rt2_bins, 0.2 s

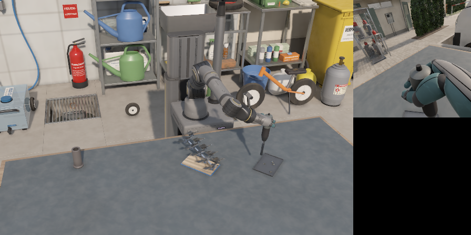R 552 170 1007, -48 69 -54, 85 53 -8, 2, tips 13 28 103, 18 45 105, 4 40 103. Base. Camera 1742 -602 1843, -82 24 -52, 27 96 1

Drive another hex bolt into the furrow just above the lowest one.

0 132 144 113 129 128 136 255 128 128 128 128 128 127 128 128 128 128 128 128
